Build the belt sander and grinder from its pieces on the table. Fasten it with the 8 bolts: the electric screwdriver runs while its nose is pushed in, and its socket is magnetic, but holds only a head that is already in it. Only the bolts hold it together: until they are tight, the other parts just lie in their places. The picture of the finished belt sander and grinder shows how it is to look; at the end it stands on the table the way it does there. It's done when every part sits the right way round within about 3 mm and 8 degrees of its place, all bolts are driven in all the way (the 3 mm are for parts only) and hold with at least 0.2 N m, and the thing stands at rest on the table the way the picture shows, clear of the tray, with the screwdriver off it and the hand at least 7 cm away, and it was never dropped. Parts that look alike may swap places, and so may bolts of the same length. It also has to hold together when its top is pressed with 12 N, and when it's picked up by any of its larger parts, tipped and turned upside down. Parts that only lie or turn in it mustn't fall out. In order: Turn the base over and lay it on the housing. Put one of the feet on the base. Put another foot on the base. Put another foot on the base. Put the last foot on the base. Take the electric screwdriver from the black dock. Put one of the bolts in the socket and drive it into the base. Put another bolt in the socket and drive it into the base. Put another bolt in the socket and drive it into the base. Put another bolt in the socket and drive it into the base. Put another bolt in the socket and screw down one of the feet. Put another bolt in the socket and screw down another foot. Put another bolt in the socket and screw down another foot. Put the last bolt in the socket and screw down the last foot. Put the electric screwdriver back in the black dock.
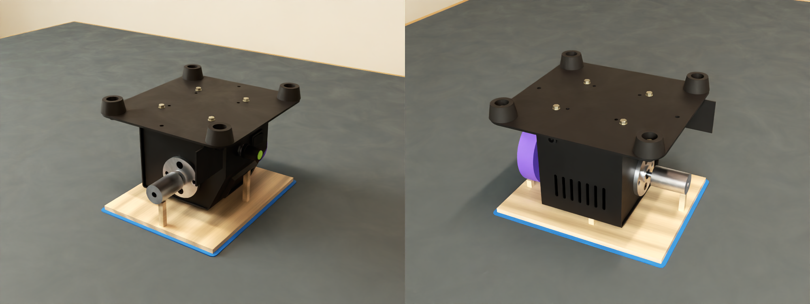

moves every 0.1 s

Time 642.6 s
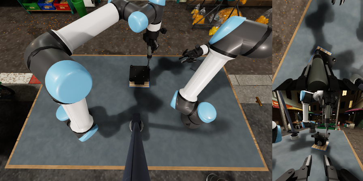C565 R592667401409521464463500593030 L523632392502600501546500411035

hold
hold
hold
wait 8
L500500500
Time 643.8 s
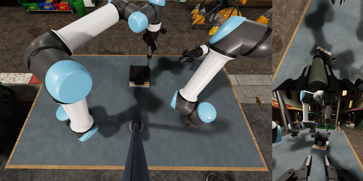C565 R592667401409521464463500593030 L523633392502600501546500411035

L500501501
L500502500
L500502500
L501501500
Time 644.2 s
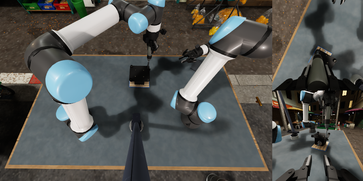C565 R592667401409521464463500593030 L523634393502600501546500411035

hold
hold
L501499501
L500499501
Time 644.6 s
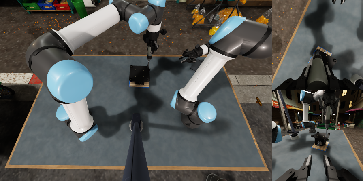C565 R592667401409521464463500593030 L524634393502600500546499411035

L499500500
L499500499
L500499498
L502500498
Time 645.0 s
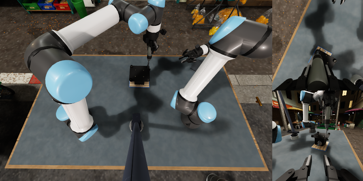C565 R592667401409521464463500593030 L524634392502600501546500411035

hold
L502499501
hold
L499499501
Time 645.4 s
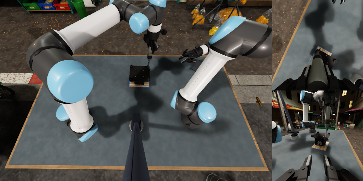C565 R592667401409521464463500593030 L524634393501600501546500411035

hold
L499500501
hold
hold
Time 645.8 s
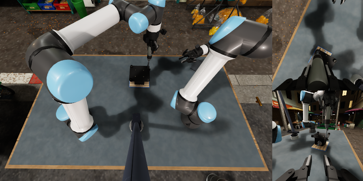C565 R592667401409521464463500593030 L524634393502600500546499411035

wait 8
L500501500
L500502500
L500503500
L500503500
hold
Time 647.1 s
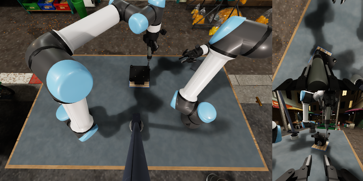C565 R592667401409521464463500593030 L524634393502600500546500411035

L500503500
hold
hold
L500503500
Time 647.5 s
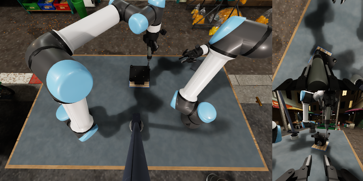C565 R592667401409521464463500593030 L524634393502600500546499411035

hold
hold
L500503500
hold
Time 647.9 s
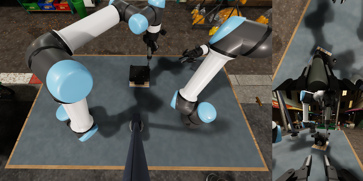C565 R592667401409521464463500593030 L524635393502600500546500411035

hold
L500503500
hold
hold
